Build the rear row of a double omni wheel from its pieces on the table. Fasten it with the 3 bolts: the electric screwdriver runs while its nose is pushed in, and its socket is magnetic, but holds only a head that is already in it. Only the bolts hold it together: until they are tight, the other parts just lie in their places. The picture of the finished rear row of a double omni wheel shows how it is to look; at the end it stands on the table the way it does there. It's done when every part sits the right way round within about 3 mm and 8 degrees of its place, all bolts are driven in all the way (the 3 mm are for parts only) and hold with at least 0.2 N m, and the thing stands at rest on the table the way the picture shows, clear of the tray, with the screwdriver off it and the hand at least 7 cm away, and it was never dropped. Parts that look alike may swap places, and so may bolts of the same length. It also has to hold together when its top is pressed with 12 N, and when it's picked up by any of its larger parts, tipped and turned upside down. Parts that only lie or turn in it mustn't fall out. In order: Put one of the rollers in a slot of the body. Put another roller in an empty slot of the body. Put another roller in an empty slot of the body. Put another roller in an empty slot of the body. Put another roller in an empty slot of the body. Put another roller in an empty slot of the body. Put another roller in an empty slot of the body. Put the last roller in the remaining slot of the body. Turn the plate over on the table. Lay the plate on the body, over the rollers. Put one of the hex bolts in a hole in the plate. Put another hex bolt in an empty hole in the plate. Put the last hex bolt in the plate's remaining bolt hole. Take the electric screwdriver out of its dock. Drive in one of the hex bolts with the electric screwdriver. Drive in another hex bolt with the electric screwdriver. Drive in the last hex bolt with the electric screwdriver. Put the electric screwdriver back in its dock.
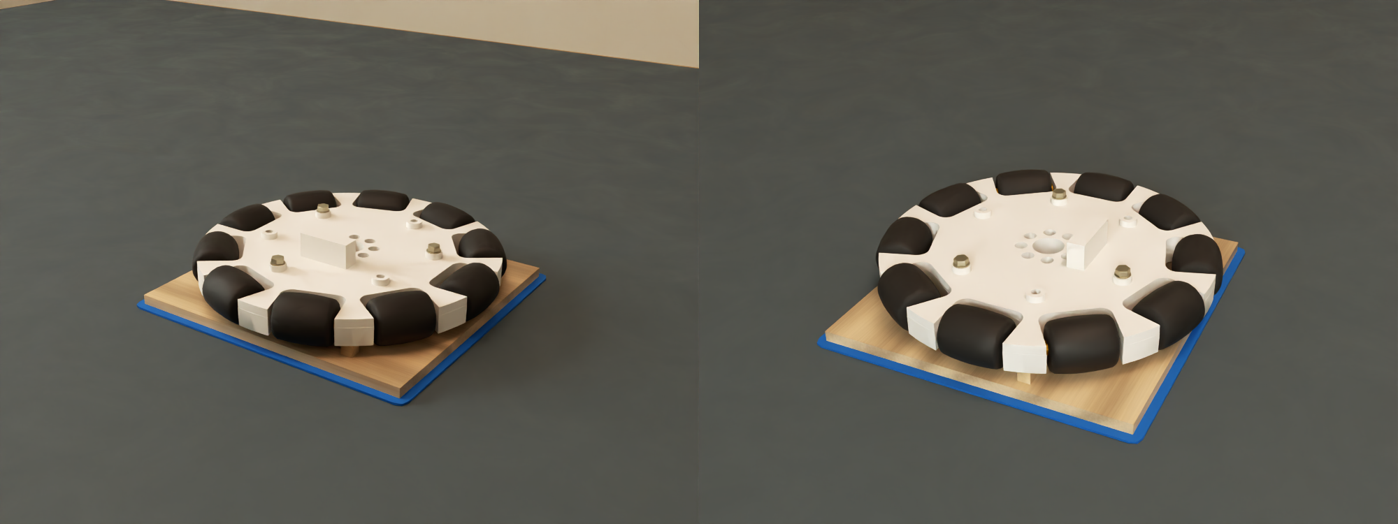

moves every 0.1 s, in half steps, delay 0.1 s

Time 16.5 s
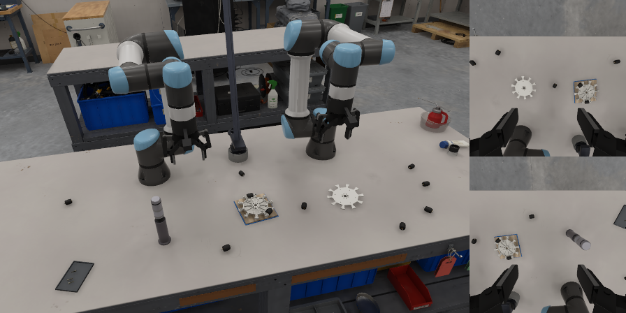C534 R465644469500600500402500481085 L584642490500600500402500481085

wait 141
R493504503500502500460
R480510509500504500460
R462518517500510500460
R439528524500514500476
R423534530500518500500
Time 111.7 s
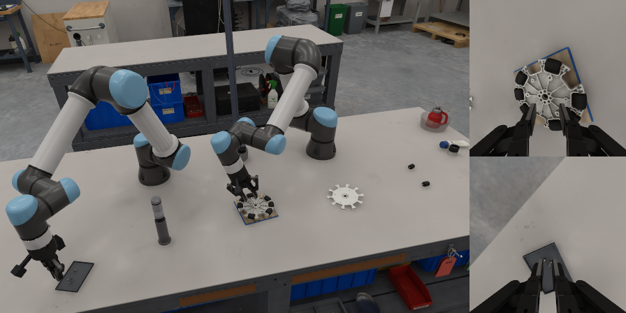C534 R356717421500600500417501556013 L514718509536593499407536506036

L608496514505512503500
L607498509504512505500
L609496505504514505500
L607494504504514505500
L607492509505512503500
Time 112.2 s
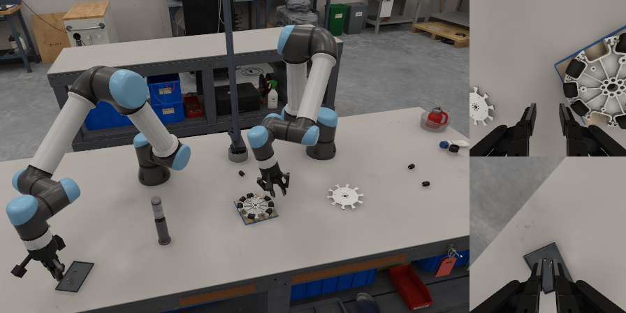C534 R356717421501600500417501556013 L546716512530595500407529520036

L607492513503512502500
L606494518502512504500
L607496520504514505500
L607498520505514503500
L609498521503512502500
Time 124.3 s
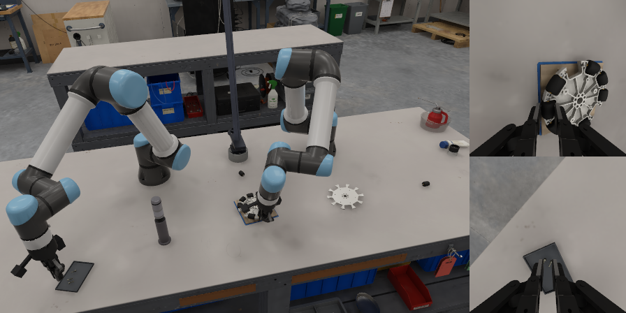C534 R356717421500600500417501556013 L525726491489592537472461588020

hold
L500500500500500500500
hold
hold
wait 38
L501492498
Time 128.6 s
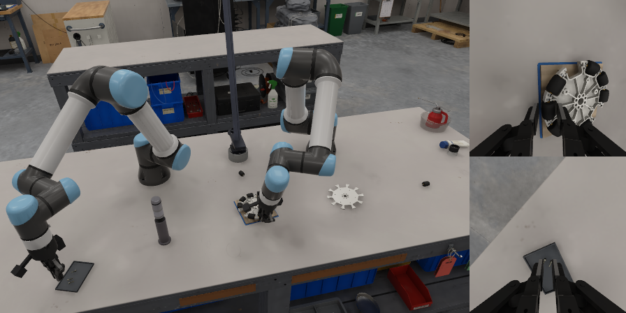C534 R356717421500600500417501556013 L525726491486592537472461588028

L502478492
L521466489
L553462497498500499500
L580466507497500498508
L594478519494502499500
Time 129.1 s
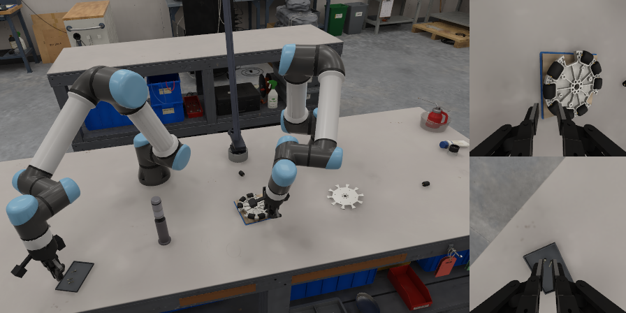C534 R356717421500600500417501556013 L533719490487593535472462588028

L601488526494502499500
L604494526495500497500
L606496522493500496500
L601496522493502496500
L599496522495502497500
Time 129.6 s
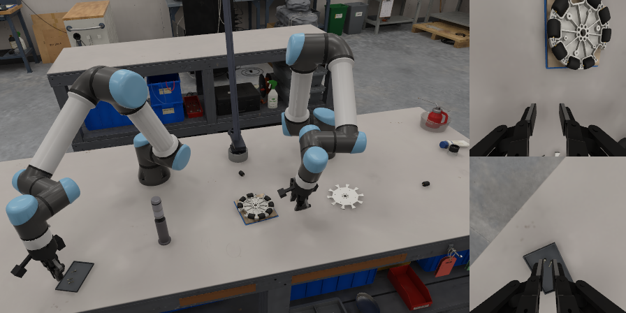C534 R356717421501600500417501556013 L560717496488595530472468591036

L601496526495502497500
L601496531495502497500
L602500532494500494500
L602500532494500494500
L598496531495502497500
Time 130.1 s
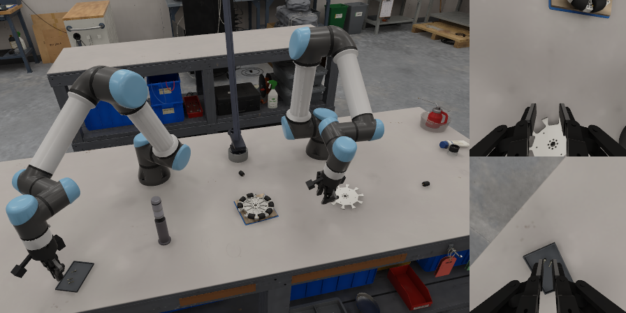C534 R356717421501600500417501556013 L588716504490596524472474592036

L596494530495502497500
L597498529493502496500
L597498526493502496500
L600498528496500495500
L603496527496500495500
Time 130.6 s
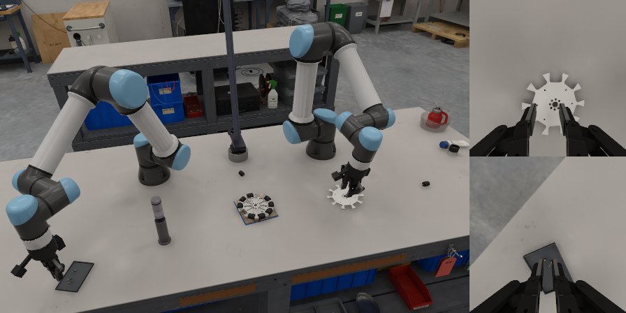C534 R356717421501600499417501556013 L614715511491598518473480594036

L606496527493502496500
L607496525493502496500
L604496526496500495500
L604496526496500495500
L607498528493502496500
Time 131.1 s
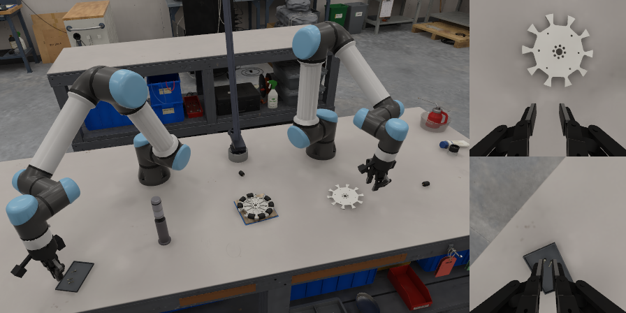C534 R356717421501600500417501556013 L643714519494599513472486595036

L603500527495502497500
L603500527496500495500
L601500526494500494500
L606500527493502496500
L606500527495502497500
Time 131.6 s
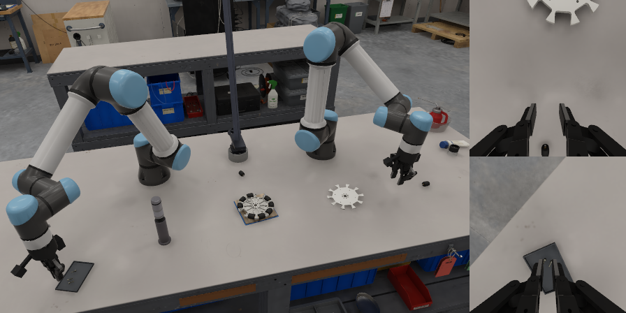C534 R356717421500600500417501556013 L671714526496600507473492596036

L601500526495500497500
L598500524495500497500
L597500526495502497500
L586502524496502495500
L575506520496500495500
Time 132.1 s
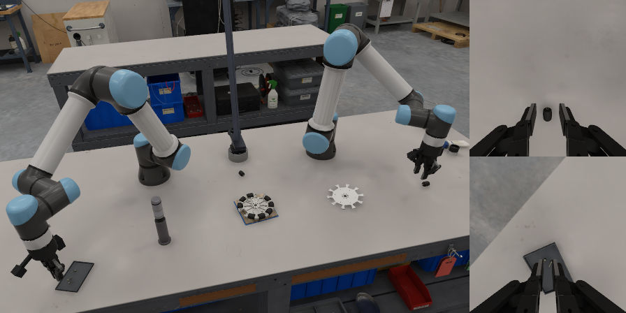C534 R356717421500600500417501556013 L696714533497600502474497597036

L554510514497500498500
L531512507497500498500
L512510503
L503506499
hold
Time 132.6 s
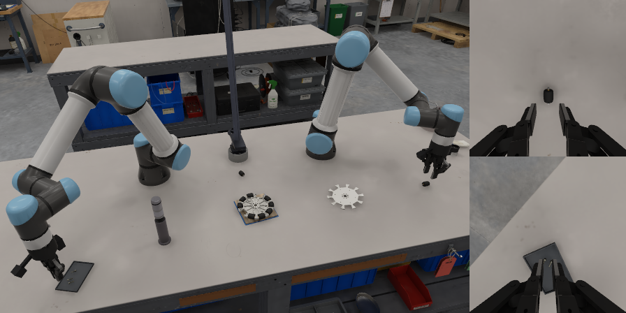C534 R356717421500600500417501556013 L708716536499600499474501597036

L500500500
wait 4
L498512499
L497528501
L497542501
L500546500500498500500
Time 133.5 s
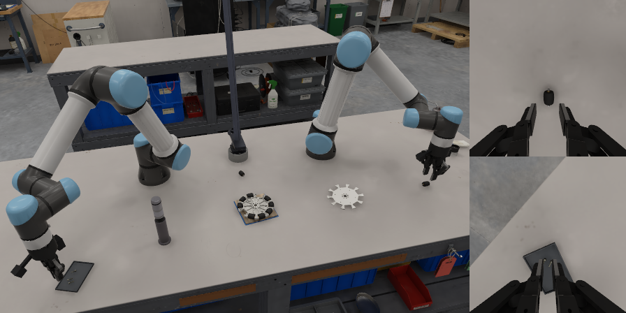C534 R356717421500600500417501556013 L708719536500600499474501597036

L500538500
L499526502
hold
L500504500
hold
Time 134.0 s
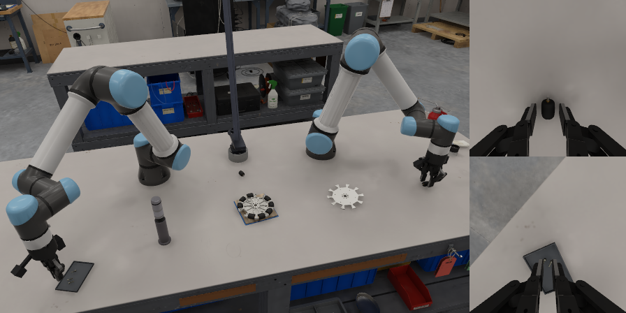C534 R356717421500600500417501556013 L708728536499600499473500596036

L500500500500500500464
hold
hold
hold
hold
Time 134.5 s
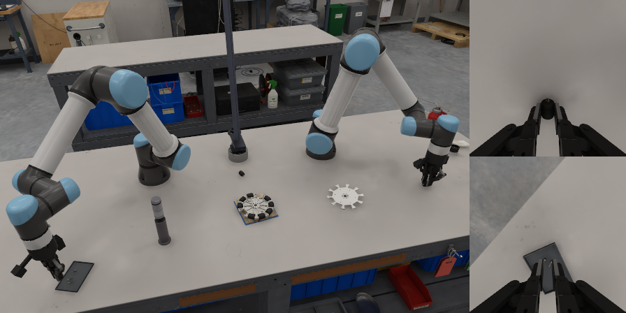C534 R356717421500600500417501556013 L708727536500600499473501596020

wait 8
L500492500
L497476501
L479464496498502499500
L449458488497506501500
L425462478496508500500
L411472469495508501500
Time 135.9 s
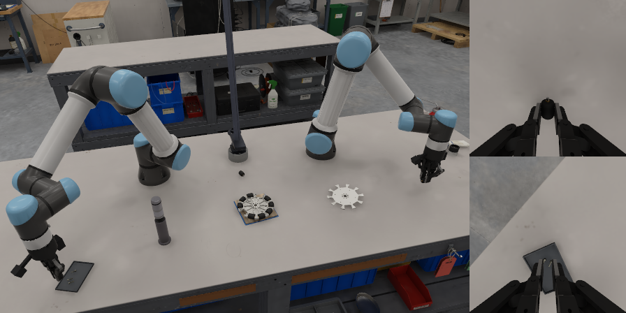C534 R356717421500600500417501556013 L704722535500600498475502597020

L404482465495510501500
L402488464493510500500
L404492465493510500500
L404496465492510502500
L404498465493510500500
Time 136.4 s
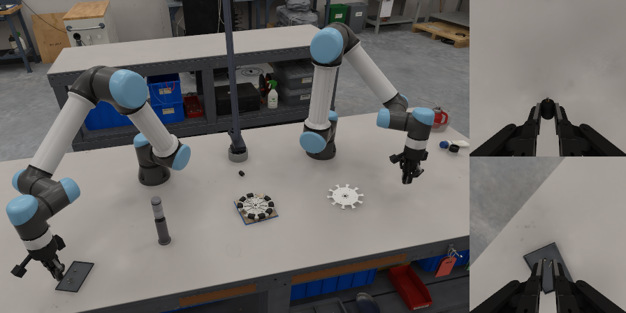C534 R356717421500600500417501556013 L677716526501600492484508598020

L401500466493510500500
L398498468493510500500
L400498472493510500500
L400496477493510500500
L398496483493510500500
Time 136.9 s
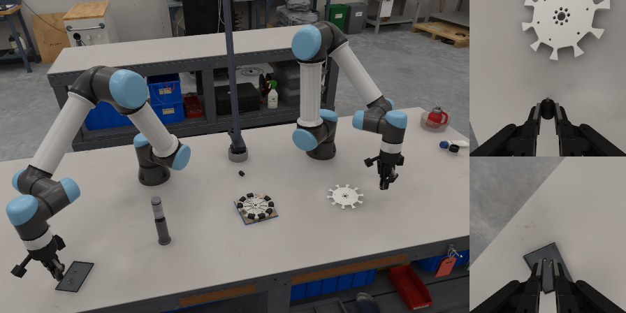C534 R356717421500600500417501556013 L650715517501599486493514599020

L395494483491510499500
L394496485493510500500
L393498487493510500500
L391498490493510500500
L394500494491510499500
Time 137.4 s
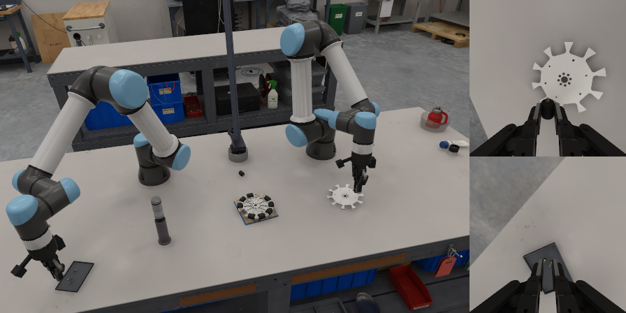C534 R356717421500600500417501556013 L621714513500598480503520598020

L394502501491510499500
L396504505493510500500
L397506503493510500500
L397504503493510500500
L396500505493510500500
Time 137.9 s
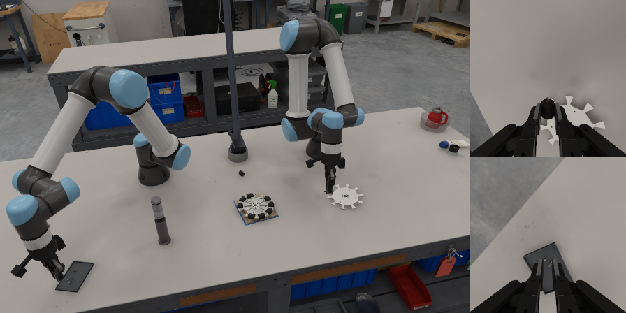C534 R356717421500600500417501556013 L592715514501596474512526596020

L397496508494510499500
L397496515494510499500
L397496519491510499500
L401498517491510499500
L403500514494510499500
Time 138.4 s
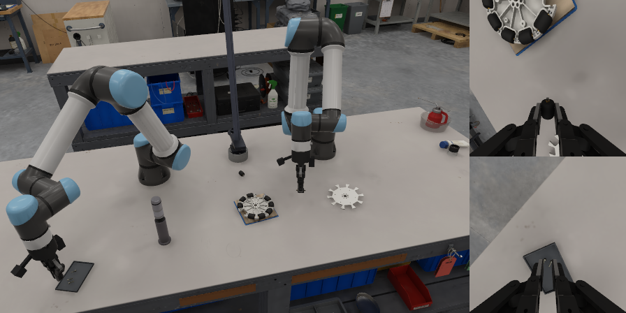C534 R356717421500600500417501556013 L564714517500594467521532592020

L400500514494510499500
L402504515494510499500
L401510520494510499500
L408516521495508497500
L423520514494506499500
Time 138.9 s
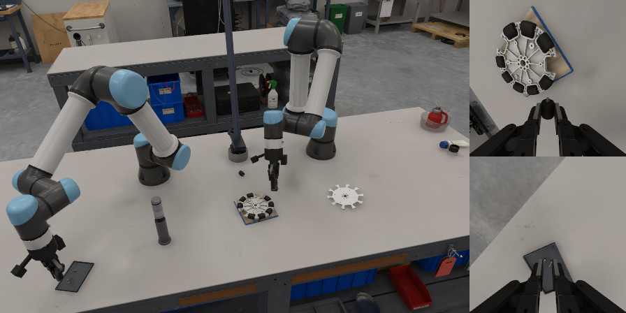C534 R356717421500600500417501556013 L537715522500592462530537588020

L448524508497506501500
L472526504
L491520499
L498510499
hold
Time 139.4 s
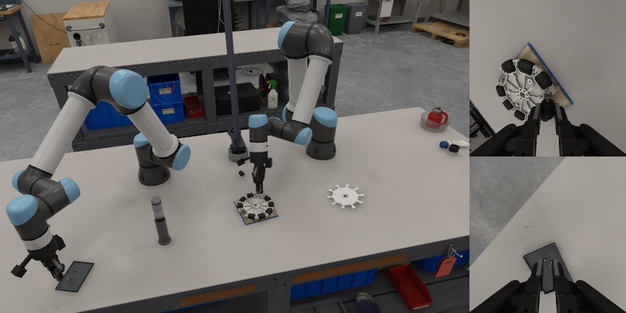C534 R356717421500600500417501556013 L525721525500591460534538586020

hold
L501500498498500499500
hold
L500500500
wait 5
L500504500
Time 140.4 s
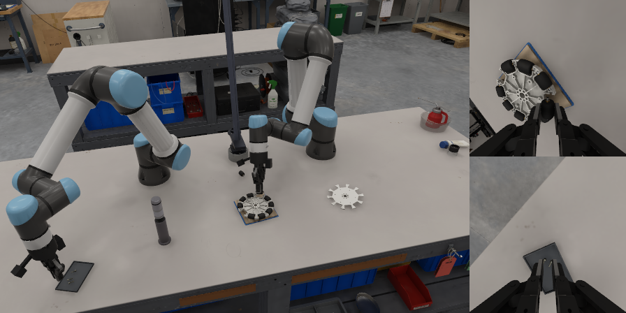C534 R356717421500600500417501556013 L525721524500591459534539586020

L500512500
L500518500
L500516500
L500510500
L500508500
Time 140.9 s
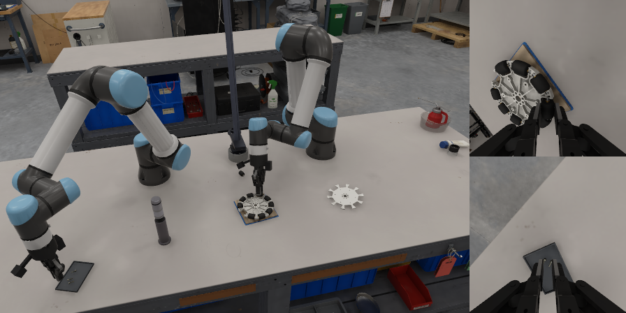C534 R356717421500600500417501556013 L525724524500591459534539586020

L500506500
L499506502
L499504502501498503500
L499504502504500509500
L500504500505500515500
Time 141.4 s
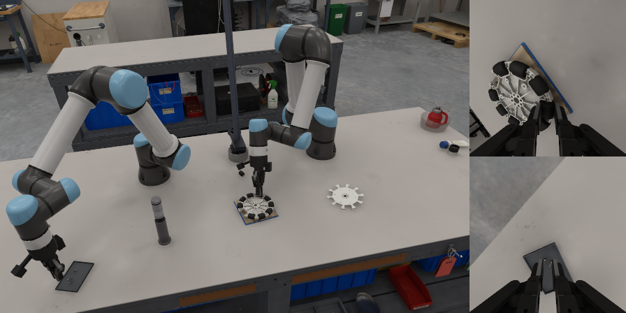C534 R356717421500600500417501556013 L525725524498591459532539586020

L501504498507500519514
L501504498505500515508
L500502500
hold
L500498500500500500500
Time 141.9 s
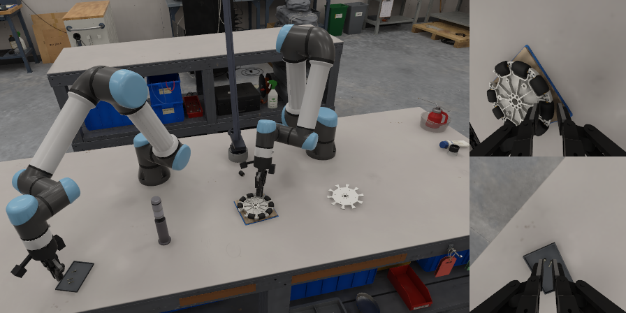C534 R356717421500600500417501556013 L525726524488592463528539588028

hold
hold
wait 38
L502494501
L502482504
L501470514501504498500
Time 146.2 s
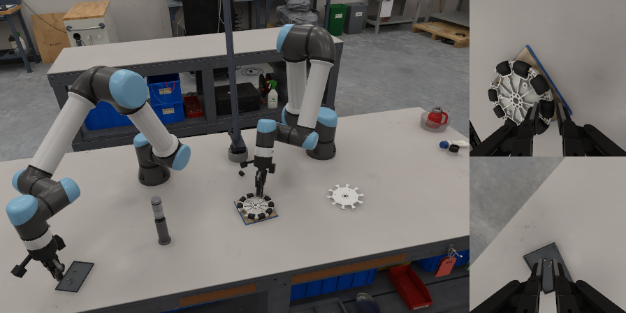C534 R356717421500600500417501556013 L525725525488592463528539588028

L492462533506512494500
L483462551509520489508
L477468561513526487500
L474480562514528485500
L472488558516528486500
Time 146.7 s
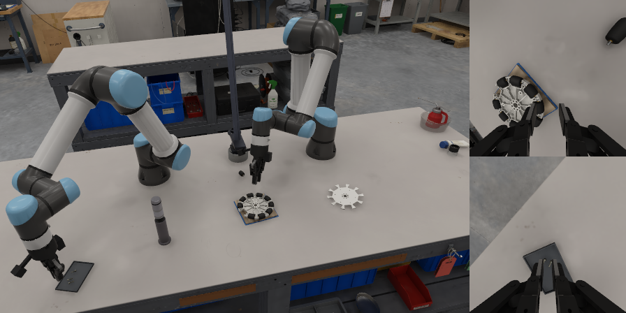C534 R356717421501600500417501556013 L522716536490595471545531584036

L472494553514528488500
L470494557516530489500
L472496558516530489500
L472496553515530490500
L471498555517530492500
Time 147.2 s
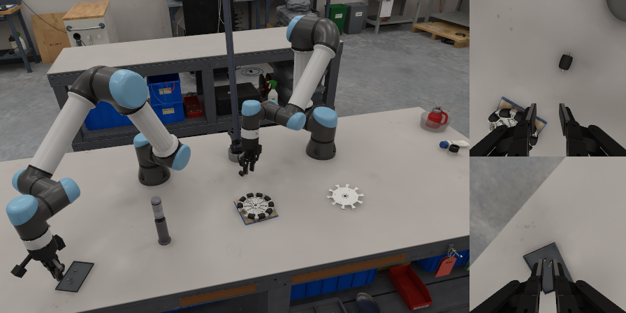C534 R356717421500600500417501556013 L514714552495599485569514571036

L470502550516528493500
L473504544515526495500
L478506540514524497500
L484506530509516496500
L490512520507510497500
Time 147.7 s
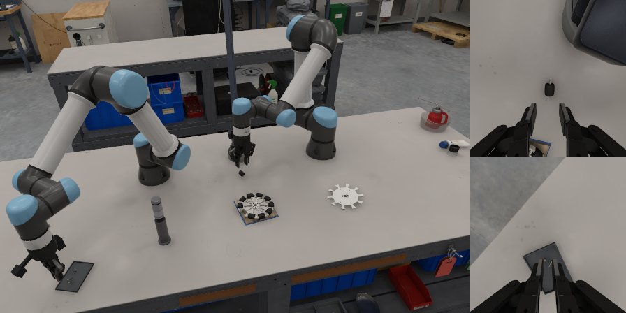C534 R356717421500600500417501556013 L507715564499600498585502553036

L495512511
L500508504502502501500
hold
hold
hold
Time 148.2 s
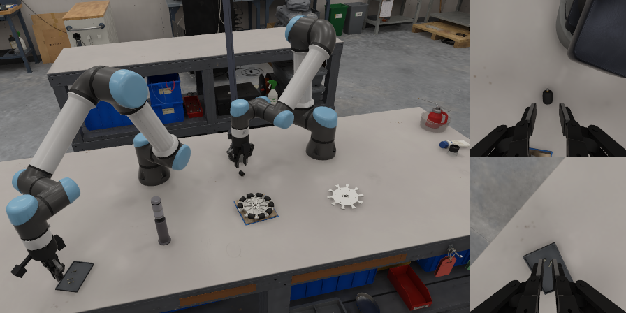C534 R356717421500600500417501556013 L506717566500600500586500551036

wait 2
L500502500
L500516500
L502532501500498500500
L504542500
L503544499
L501534498
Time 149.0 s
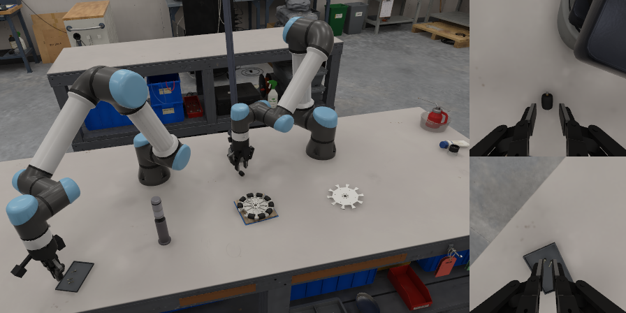C534 R356717421500600500417501556013 L507721566500600500586500551036

L500520500
L500508500
hold
L500500500
L500500500500500500464
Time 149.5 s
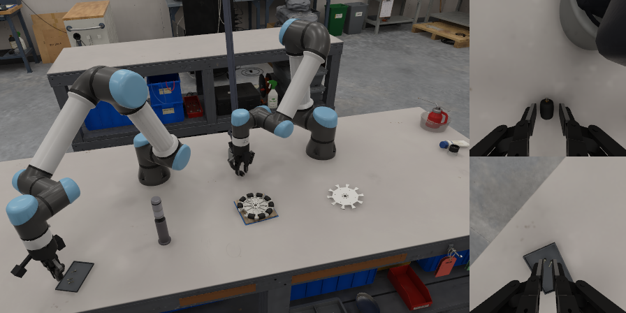C534 R356717421500600500417501556013 L507728566500600500586500551036

hold
hold
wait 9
L500498500
L499486497
L497470489501498498500
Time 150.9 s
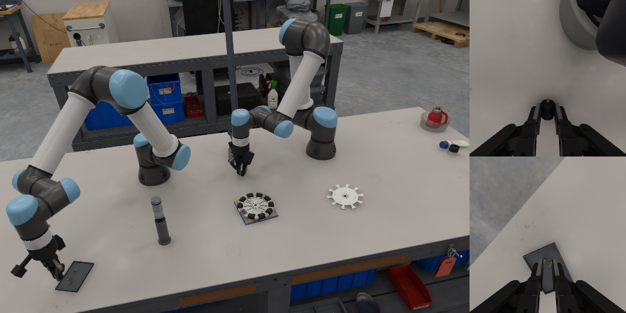C534 R356717421500600500417501556013 L507728566500600500586500551020

L498462464503498495500
L501462437505498489500
L500466418505496484500
L499472408506494483500
L499482401506494483500
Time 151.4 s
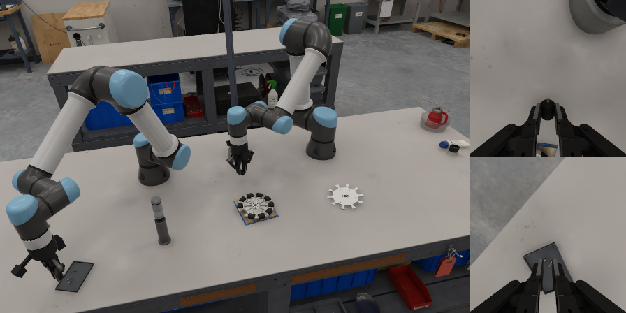C534 R356717421500600500417501556013 L507719554506600503584493553020

L497486397503496483500
L497490400503496483500
L498492403504494481500
L501494402504494481500
L502498401502496480500
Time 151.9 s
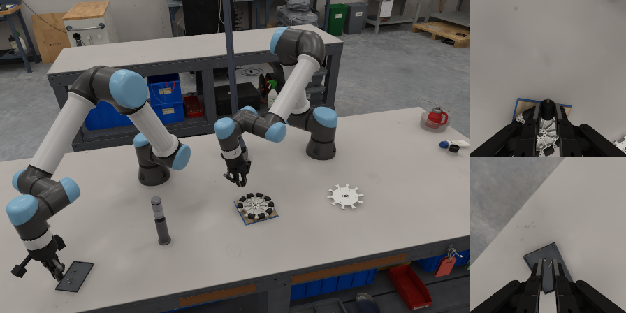C534 R356717421500600500417501556013 L506715530520598508580479556020

L501504402503496483500
L501508405503496483500
L498516422501496487500
L496524444502498489500
L497526470500500493500
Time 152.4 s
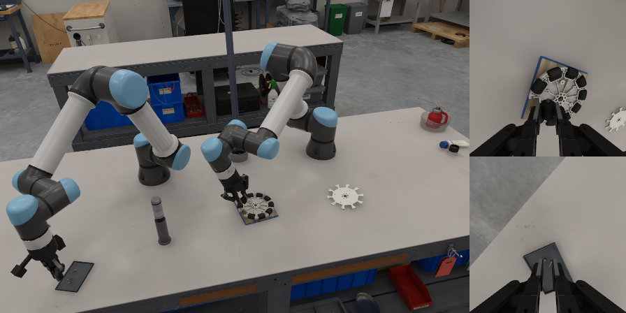C534 R356717421500600500417501556013 L506716502536592513572464559020

L497524486
L497514498
hold
hold
L500500500
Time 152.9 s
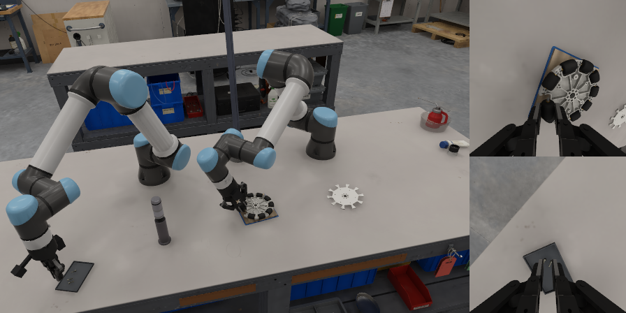C534 R356717421500600500417501556013 L506721498539591513571461559020

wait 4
L501508498
L501516498498498499500
L502520501
L501518503
L500514500
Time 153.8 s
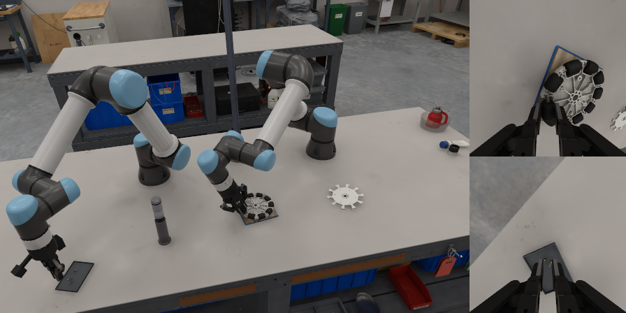C534 R356717421500600500417501556013 L506723498539591513570462560020

L500508500
L500508500
hold
L500504500505502503500
L500504500510502506500
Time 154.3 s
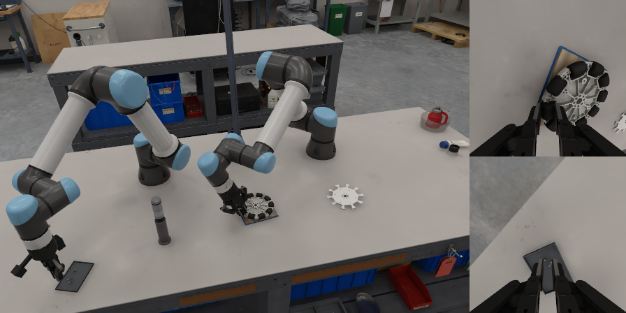C534 R356717421500600500417501556013 L506726498539591513570462560020

L501504498514500511500
L501504498514500511514
L501504498511500509508
hold
hold
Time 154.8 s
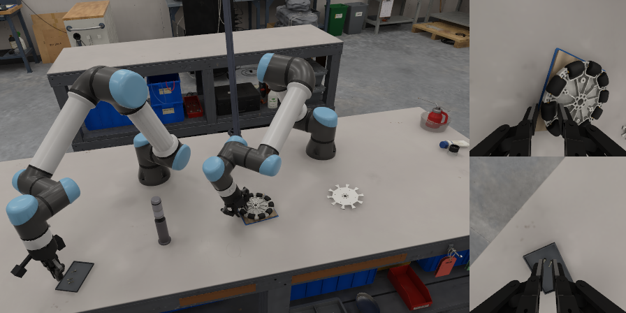C534 R356717421500600500417501556013 L506726497532592522573461555032

hold
hold
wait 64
L497492498
L493476496
L500464496497494501500
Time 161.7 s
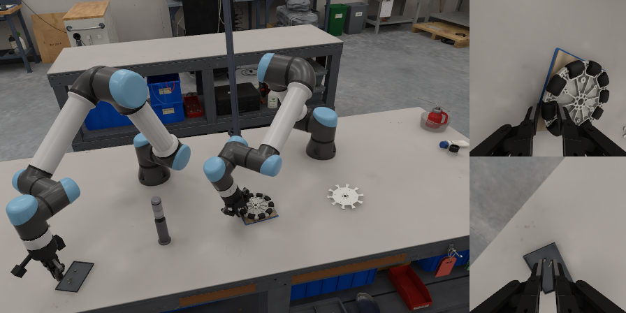C534 R356717421500600500417501556013 L506726497531592523574461555028

L518458501490482501500
L535462507486474503496
L545472511485470505500
L552484511485468505500
L554486512484468504500
